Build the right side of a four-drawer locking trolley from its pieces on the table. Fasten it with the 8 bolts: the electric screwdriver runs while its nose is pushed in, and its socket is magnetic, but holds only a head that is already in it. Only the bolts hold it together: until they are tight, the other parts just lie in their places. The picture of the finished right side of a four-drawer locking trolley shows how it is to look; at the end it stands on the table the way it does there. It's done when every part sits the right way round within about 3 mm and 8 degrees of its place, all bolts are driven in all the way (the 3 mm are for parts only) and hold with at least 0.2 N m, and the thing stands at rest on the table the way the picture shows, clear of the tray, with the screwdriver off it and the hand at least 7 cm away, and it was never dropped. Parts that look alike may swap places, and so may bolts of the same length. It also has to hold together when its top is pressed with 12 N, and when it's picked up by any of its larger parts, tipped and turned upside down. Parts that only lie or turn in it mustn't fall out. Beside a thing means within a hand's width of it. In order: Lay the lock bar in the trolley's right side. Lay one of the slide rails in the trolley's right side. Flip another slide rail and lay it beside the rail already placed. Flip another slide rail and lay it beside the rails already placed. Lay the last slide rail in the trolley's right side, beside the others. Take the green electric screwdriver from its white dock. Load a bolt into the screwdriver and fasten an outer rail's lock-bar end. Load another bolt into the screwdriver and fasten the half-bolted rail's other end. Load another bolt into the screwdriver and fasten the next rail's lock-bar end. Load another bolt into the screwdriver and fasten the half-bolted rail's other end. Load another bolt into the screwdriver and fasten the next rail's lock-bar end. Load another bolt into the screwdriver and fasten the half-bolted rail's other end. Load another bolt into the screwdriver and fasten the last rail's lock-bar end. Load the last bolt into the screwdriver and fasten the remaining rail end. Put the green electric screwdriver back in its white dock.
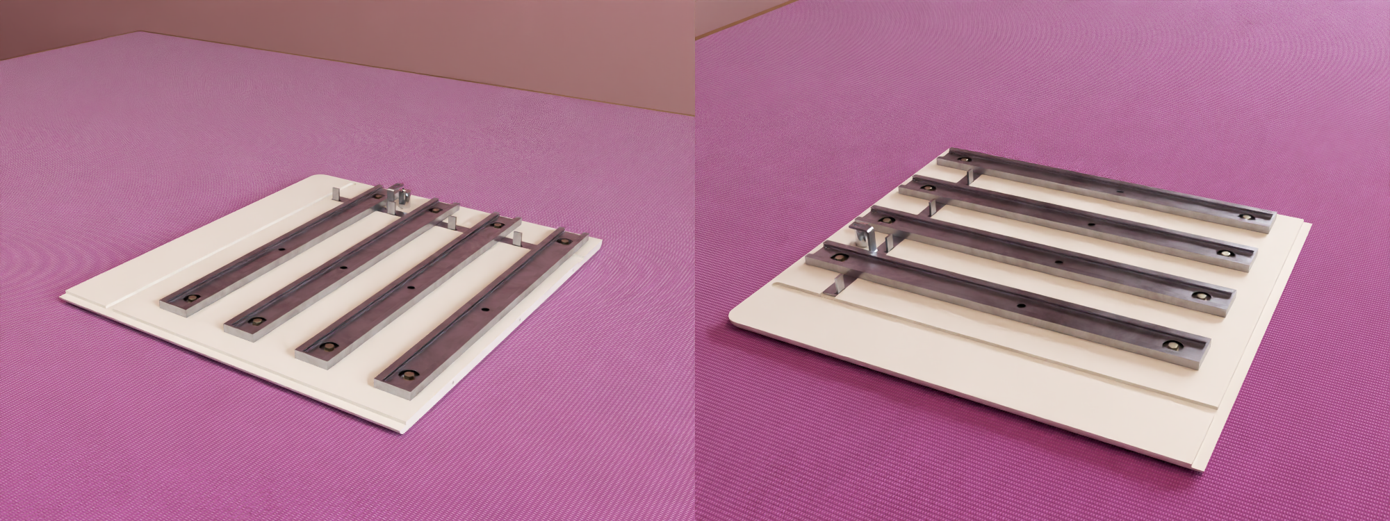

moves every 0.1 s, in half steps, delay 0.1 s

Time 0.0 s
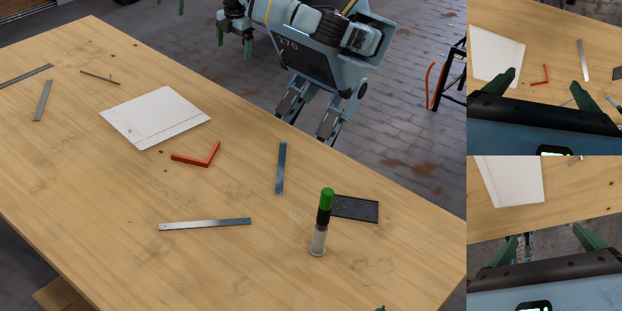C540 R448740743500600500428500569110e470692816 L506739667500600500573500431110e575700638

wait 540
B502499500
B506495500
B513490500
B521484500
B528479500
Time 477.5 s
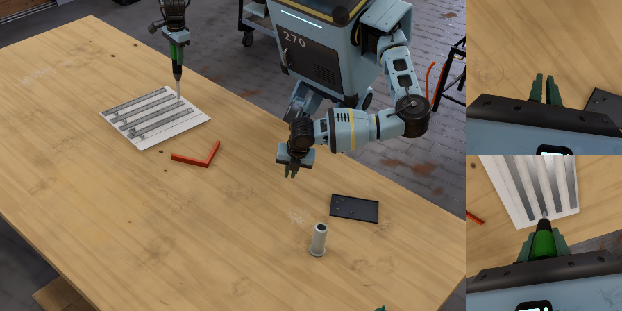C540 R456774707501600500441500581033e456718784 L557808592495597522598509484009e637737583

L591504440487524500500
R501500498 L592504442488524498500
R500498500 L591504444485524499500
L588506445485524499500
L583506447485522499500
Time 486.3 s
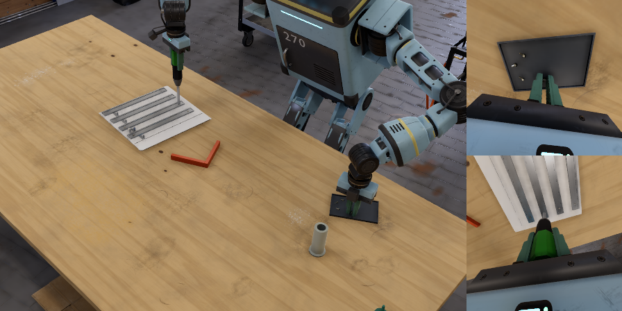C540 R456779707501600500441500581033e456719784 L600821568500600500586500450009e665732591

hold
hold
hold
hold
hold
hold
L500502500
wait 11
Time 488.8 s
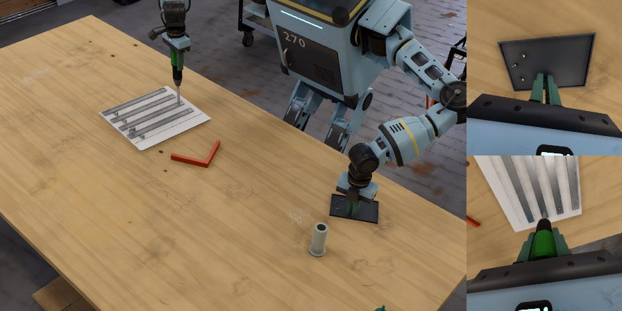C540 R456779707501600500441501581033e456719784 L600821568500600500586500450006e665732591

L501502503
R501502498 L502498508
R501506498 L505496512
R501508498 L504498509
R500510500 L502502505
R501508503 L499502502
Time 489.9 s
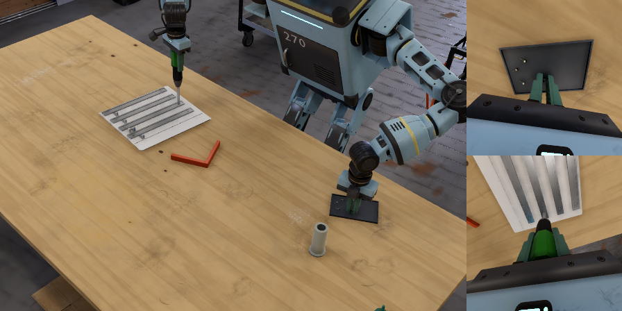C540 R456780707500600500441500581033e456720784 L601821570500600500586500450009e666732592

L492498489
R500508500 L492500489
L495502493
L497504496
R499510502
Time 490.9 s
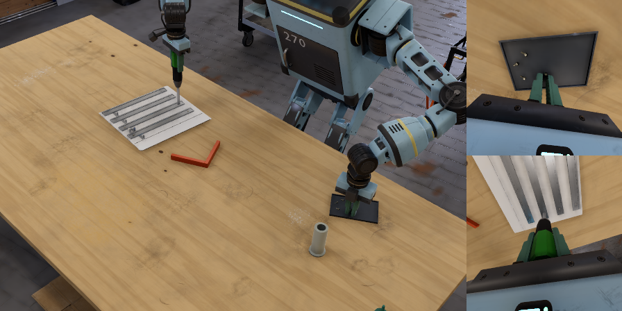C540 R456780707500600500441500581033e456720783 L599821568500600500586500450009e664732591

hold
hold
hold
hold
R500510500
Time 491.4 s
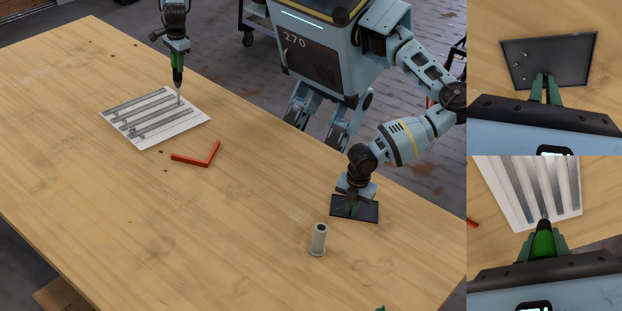C540 R456780707500600500441500581033e456720783 L599821568500600500586500450009e664732591

hold
hold
R501510503
hold
hold
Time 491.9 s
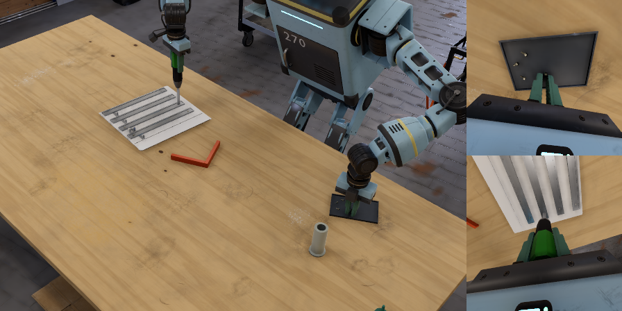C540 R456781707500600500440500580033e456720783 L599821568500600500586500450009e664732591

hold
hold
hold
hold
hold
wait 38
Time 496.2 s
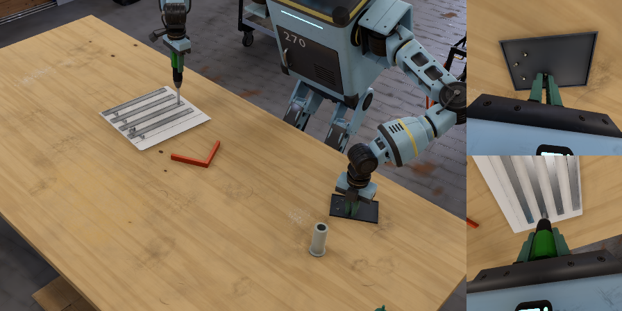C540 R456781707500600500441500581033e456720783 L599821568500600500586500450009e664732591

hold
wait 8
L500500500500500500491
hold
hold
hold
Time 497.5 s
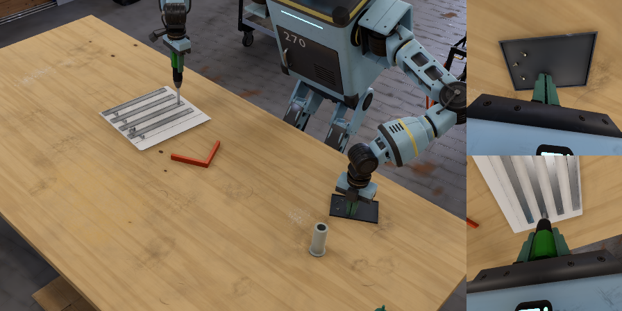C540 R456781707500600500441500581033e456720783 L599821568500600500586500450001e664732591

R500508500 L498496499
R500502500 L498490499
R500498500 L498478499
R500494500 L497468501
R500492500 L486460509503498499500
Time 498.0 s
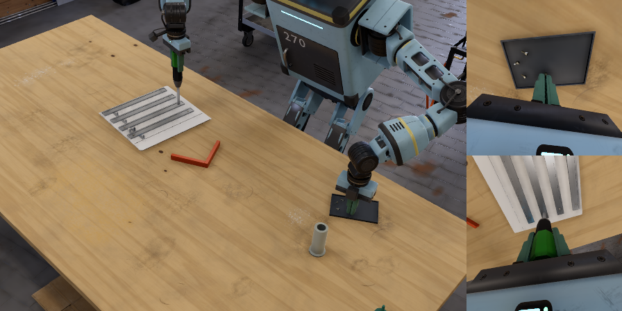C540 R456780707500600500441500581033e456720783 L599818568500600500586500450001e665731592

R500490500 L465458520507492499500
R500484500 L444458533511484501500
R501482498 L426460545513480500500
R500472500 L417466553513478500500e442504476
R500456500 L414474556515476501500
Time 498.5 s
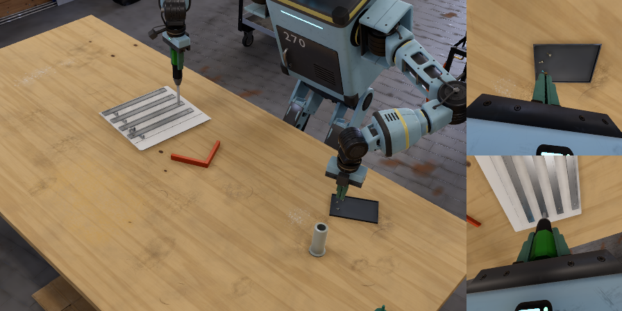C540 R457777707501600500441500581033e456719783 L585807576499600508592504461001e657731587

R497450494494496499500 L412484555515476501500
R492462482484488496500 L411496557515478501500
R485476469474480493500 L411502557515478501500
R482490466469476490500 L407504555515478501500
R483496464465474488500 L407504555513478500500e422518493
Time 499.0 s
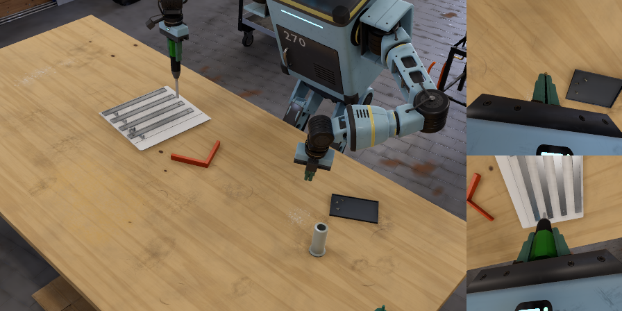C540 R454768702505599487433513573033e458718786 L561804591496598521598508482001e637737583

R481500463465474488500 L410502554513478500500
R481500463464474490500 L412502555512476502500
R480500462464474490500 L410502559514476503500
R480500465464474490500 L409502560515478501500
R480500465464474490500 L409502560515478501500
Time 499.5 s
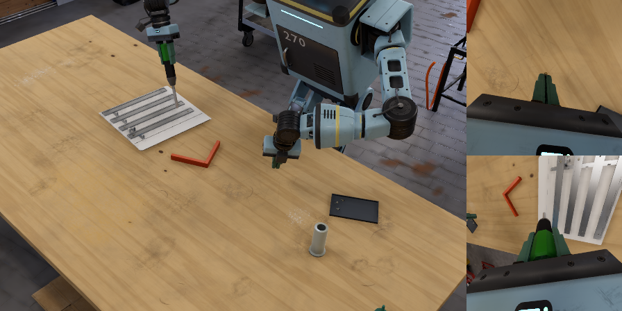C540 R449768692522588459421541546032e458720788 L537804606489594532599510505001e616742584

R481500467464474490500 L409504560512478502500e426516515
R484500466465474488500 L411506557512478502500
R487502468469478490500 L411506557515476501500
R494502469476482494500 L412500555514476503500
R501510473484488496500 L413502558512478502500
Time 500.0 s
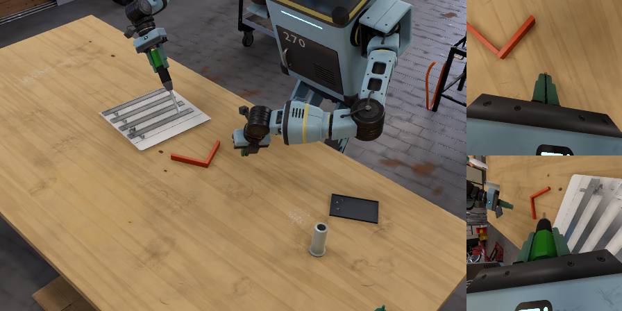C540 R445769682541570441419558512033e456724783 L512805621481589541596508527001e597747590

R508514472 L410504559512478502500
R507512479 L407504559513478500500
R506508485 L408504558515476501500
R503504495 L410506554512478502500
L415506550512478502500
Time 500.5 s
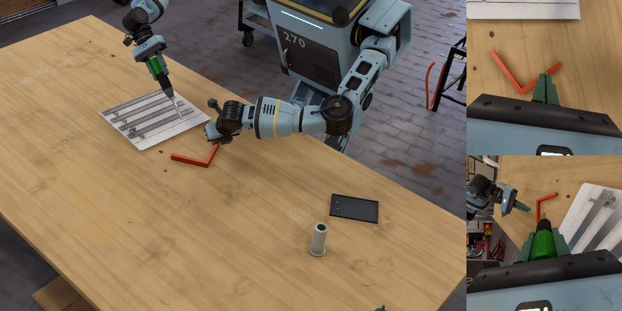C540 R446772677544566440420559506033e455726779 L487807637472583548588503547001e577752603

R500498500 L426504545511480501500
R500498500 L444502533508486502500
L459502521505490503500
L473500513504492502500
L485500508
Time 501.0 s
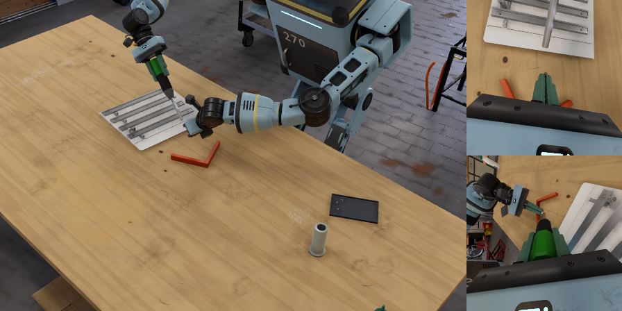C540 R446772677544566440420559506033e455726779 L471807646464579550581500559001e567753614

hold
hold
hold
hold
hold
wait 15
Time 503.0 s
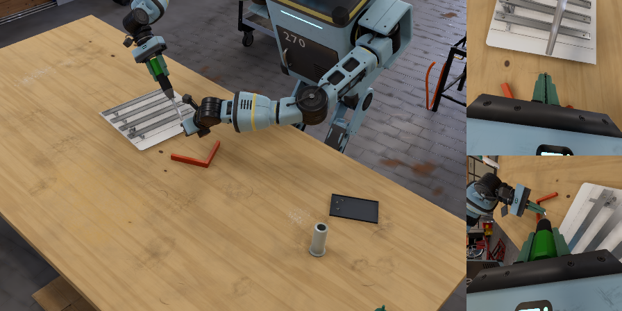C540 R446772677544566440420559506033e455726779 L470807647463579550580500560001e566753614

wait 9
R505504496
R510510494
R515518490
R516520488498500499500
R515518490e498500492
R511512492
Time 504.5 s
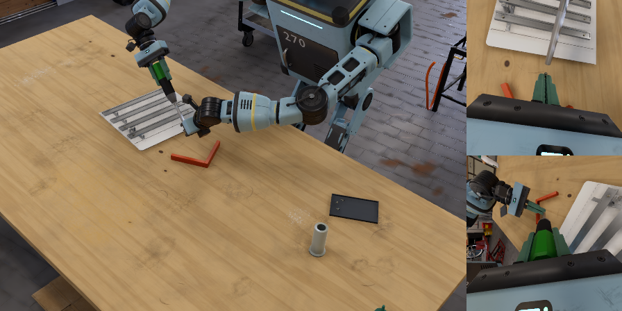C540 R449776674545566440420559506033e454727777 L470807647463579550580500560001e566753614

R506506492 L500498500
R506506494
R505502496
R505502496
R505500496
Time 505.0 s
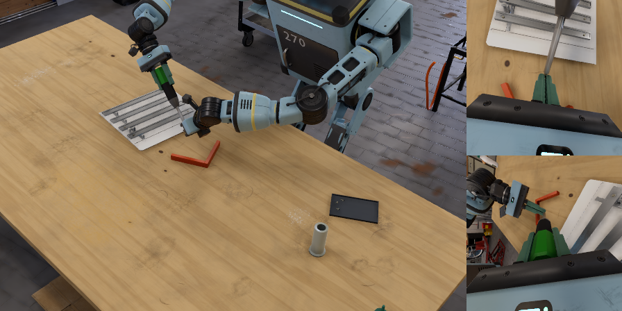C540 R451778672544566439420559506033e454727776 L470807647464579550580500560001e566753615

R505500496
R505498496
R506498494501500498500
R506494492505502498500
R510490490510506498500
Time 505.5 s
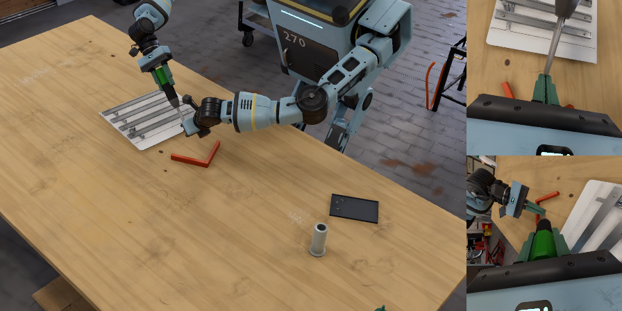C540 R451778672544567440420559507033e453727775 L470808646464579549580500560001e566753614

R514486487517512498500
R517482482524516497500
R516480479526518498500
R515482481527520496500
R511490488522524489500
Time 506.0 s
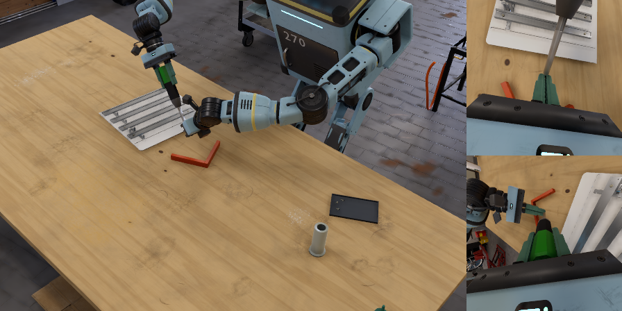C540 R454774668537578450422555530033e451722769 L470808646464579549580500560001e566753614

R505496496516528483500
R503500499513530480500 L498496504
R500500500513532480500
R503500499513532480500e499492497
R502500501512532482500
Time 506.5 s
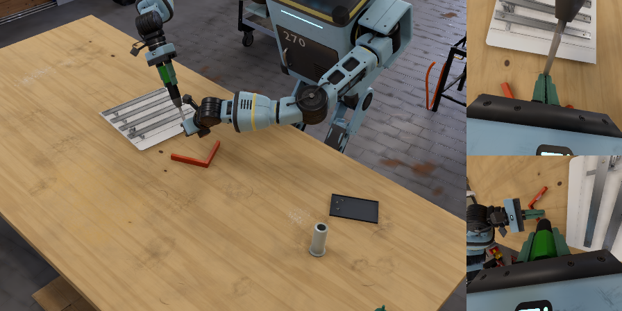C540 R455773667535581453443559557033e451721768 L470807646464579550580500560001e566753614

R502500501512530482500
R500500500513530480500
R501500498515532481500
R503500499515532481500
R503500499512532482500
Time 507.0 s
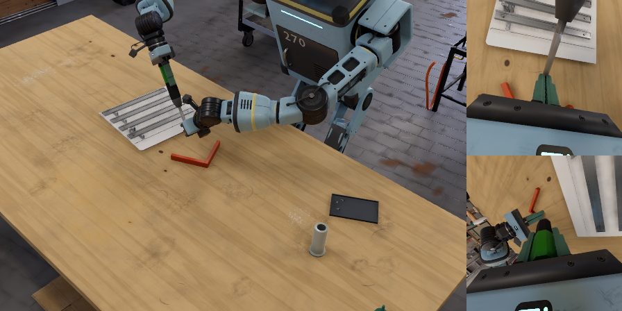C540 R455773667535581453473557578033e451720768 L470808646464579550580500559001e566753615

R502500501512530482500
R500498500512530482500
R501498498512528482500
R501500498509522487500
R503500499507516490500e499492497
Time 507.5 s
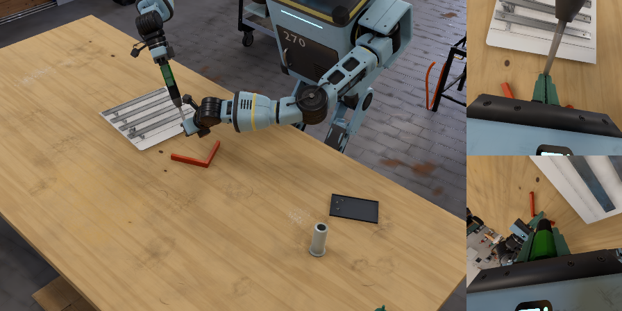C540 R455773667535581453505549587033e451720768 L470807647464579550580500559002e566753614

R503500499504510493500
hold
hold
R501500498500500500500
hold
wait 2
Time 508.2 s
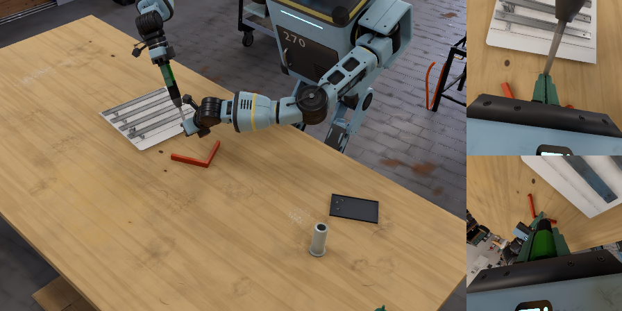C540 R455773667535581453512546588033e451719768 L470807647464579549580500560001e566753614

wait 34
L499500502502500501514
L499500502502500501508
L502500501500500500500
R500496500498500499500
hold
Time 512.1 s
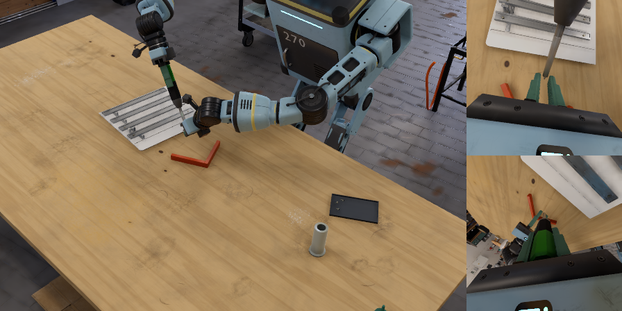C540 R455773667535581453512546588033e451719768 L470807647463579550580500559015e566753614

hold
R499496502 L501498498
R494488506 L506492494
R489480512 L509484487
R482472517499498502500 L517478482501498498500
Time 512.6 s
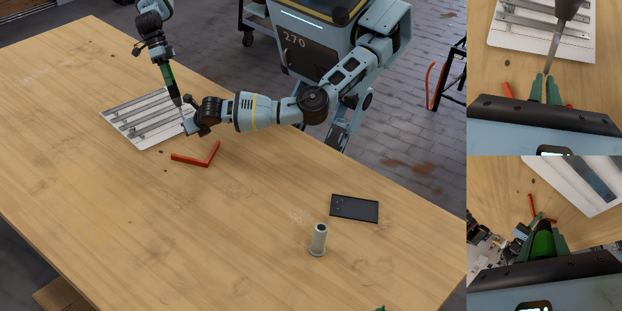C540 R454771668535581453513546588033e451719769 L471806645463579550580500560009e567752613

R474472520503496504500 L524478476503494495500
R458478516508488511500 L533488472505482487500
R443488513511478517500 L543496471507470479500
R428492512515472524500 L555502466509462471500
R416492514515470526500e492478448 L564504461511456467500
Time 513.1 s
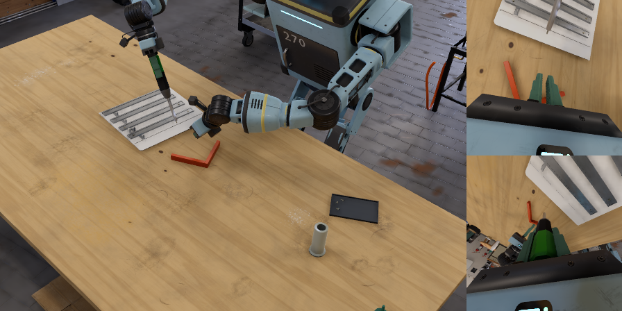C540 R441767672531588464494539592033e450716764 L481803638466582546565485574009e576750603

R413490515517468527500 L569504460511452467500
R412490517519468528500 L570502458510452469500
R412492517519468528500 L569504460510452469500
R410492516517468527500 L566504461508450468500e550480466
R410494516518468526500 L567504459507450470500
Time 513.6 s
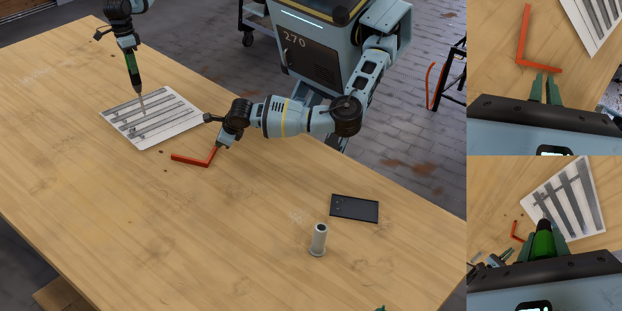C540 R417765677515598487459518589033e449711750 L499804627471587539519465592009e591747593

R420496514518470526500 L567504459506450472500
R437502512514474521500 L568506457506448472500
R457512509509482516500 L570504458507448474500
R474530506e501506485 L573504457507448474500
R487540502 L570504458505448473500
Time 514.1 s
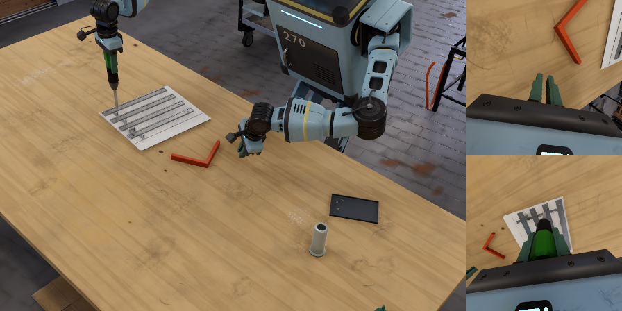C540 R402768679500600499441501581033e450711740 L518805615477592532465462586009e606743586

R496540500 L570506458504446475500
R500536500 L570510458503446477500
R500516500 L568506457501446478500
R500506500 L567504459501446478500
L566504461501444480500
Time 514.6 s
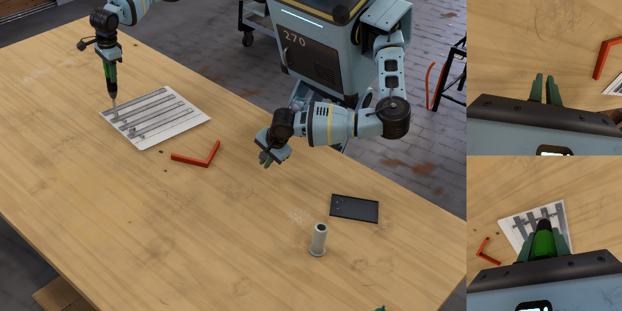C540 R401776679500600499441501581033e450715740 L537807604483596524421472555009e622740583

L566506461501444480500
L567506459499444481500
L567504459499444481500e551484498
L569504460498444483500
L567502459497444485500
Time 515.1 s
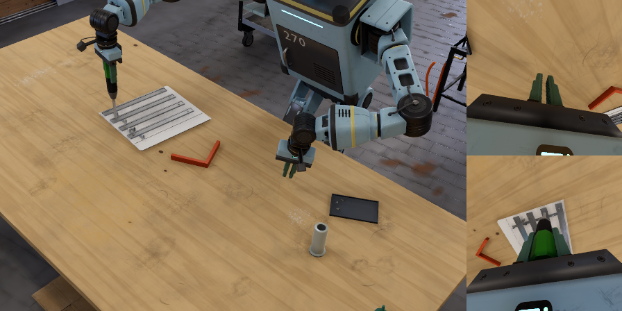C540 R401776679500600499441501581033e450715740 L555808593489598515401488507009e636737583

L567502459497444485500
L570504458496444486500
L568504457495444488500
L568502457495442488500
L567502459494442490500
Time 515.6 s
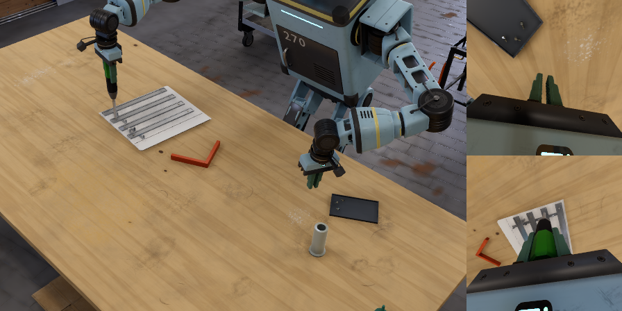C540 R401776679500600499441501581033e450715740 L573809582495600507411499455009e650734586

L566506461494446490500
L559508466493450492500e534486509
Re501494498 L545510474494460494500
L530518482497474496500
L518524487498486499500
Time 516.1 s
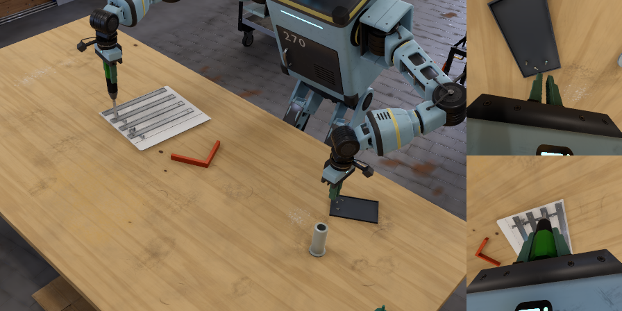C540 R401775679500600499441501581033e450714740 L587811574500600501436501423009e658730588

L511536497
L503528499
L502520501
L500510500
hold
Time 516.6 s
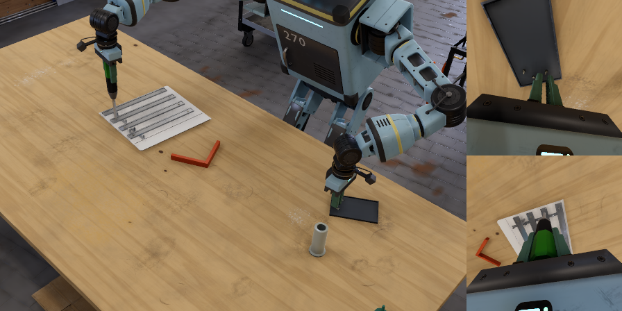C540 R401776679500600499441501581033e450714739 L588818573500600501438501422009e658733588

L500502500
hold
hold
hold
hold
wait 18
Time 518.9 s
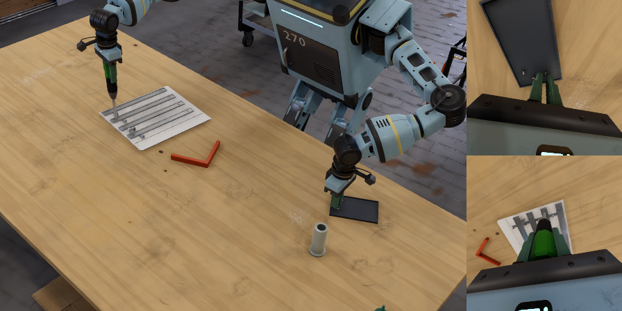C540 R401776679500600499441501581033e450714739 L588818573500600501437501422009e658733588

hold
hold
hold
hold
hold
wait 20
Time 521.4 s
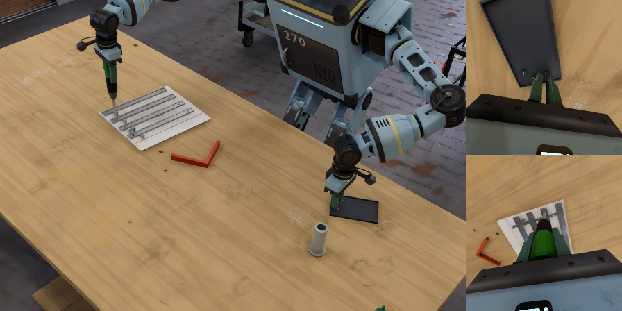C540 R401776679500600499441501581033e450714739 L588818573500600501437501422009e658733588

hold
hold
hold
hold
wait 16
R500500500 L504500497500502500500
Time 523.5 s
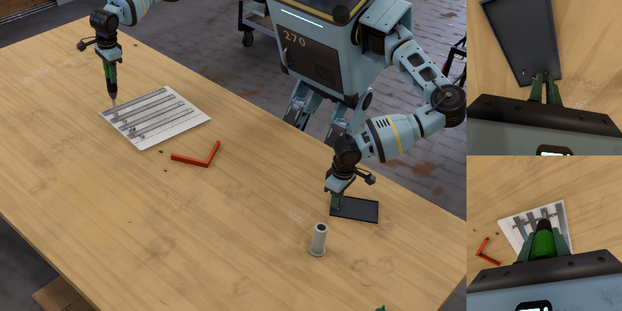C540 R401776679500600499441501581033e450714739 L588818573500600501437501422009e658733588

R501504503 L506502494500504500500
R501504503 L508504493498506499500
R499504502 L509506491498506499500
R500502500 L506506492500504500500
R503500499 L503506495
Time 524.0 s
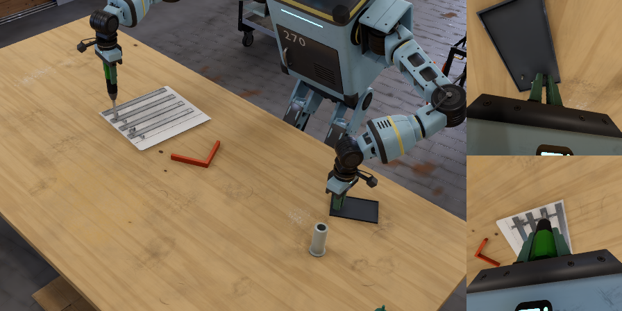C540 R401778680500600499441501581033e450715740 L590819571500600500434501425009e658733589

R503498499 L501508498
R500500500 L500508500
R500500500 L500508500
R503500499 L502506501
R503500499 L503504499
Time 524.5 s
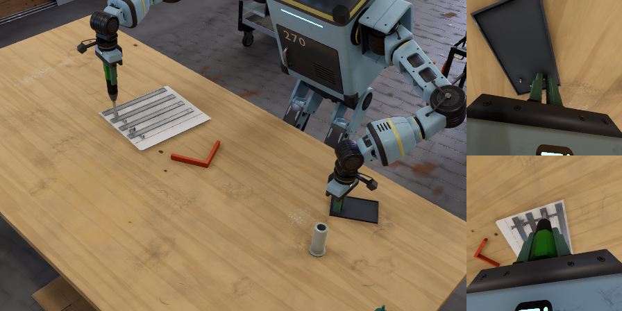C540 R402778680500600499441501581033e450715740 L590821571500600501434501425009e658734589

R500500500
R500500500
hold
hold
hold
hold
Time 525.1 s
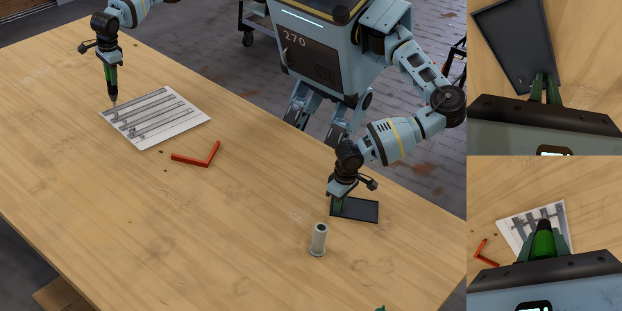C540 R402779680500600499441501581033e450716740 L590821571500600500434500425009e658734589

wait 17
L502504501501500498503
L502504501501500498503
L501504498500500500496
hold
hold
hold
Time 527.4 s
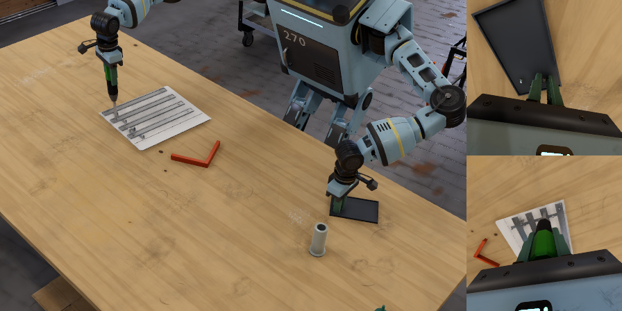C540 R402779680500600499441501581033e450716740 L590821571501600501434501425012e658734589

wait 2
R500498500 L501502498
R500502500 L503500499
R500506500 L506496497
R500508500 L510496494
R500510500 L508498493
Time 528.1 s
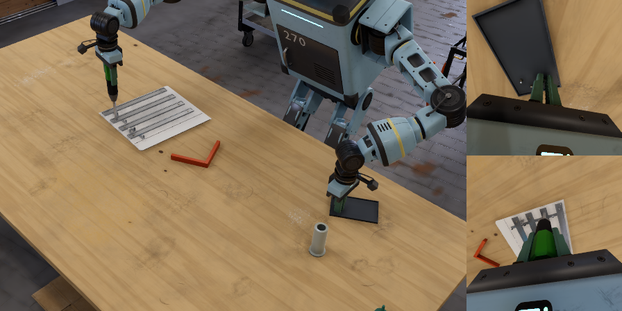C540 R402779680500600499441501581033e450716740 L591821571501600501434501425006e659733589

R502510501 L505502496
L501504498
R501508503
R499508502 L498500499500500500503
hold
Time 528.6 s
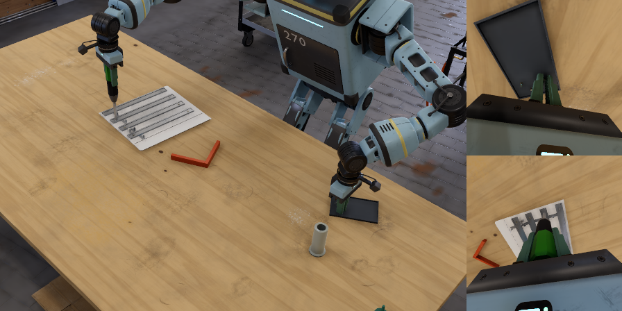C540 R402779680500600499441501581033e450716740 L592821570501600501434501425006e659733589

R500510500 L497500501
L496500503
L494498506
R502508501 L491498509
L488500510
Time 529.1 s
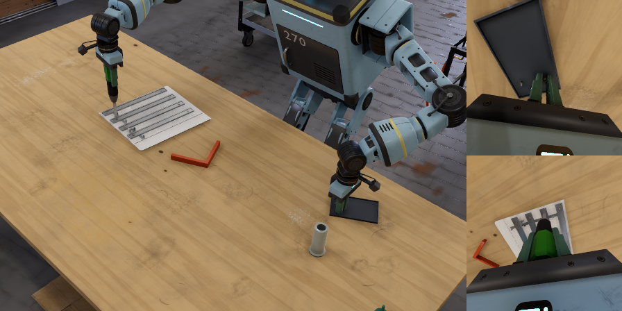C540 R402780680500600499441501581033e450716740 L592821571501600501434501425009e658733589

L492502507
R501510503 L496504503
hold
hold
R500510500
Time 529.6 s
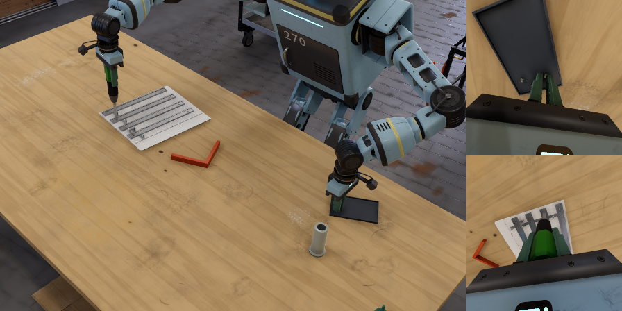C540 R402780680499600499441501581033e450716740 L590821572500600501434501425009e658734589

hold
hold
R501510503
hold
R502510501
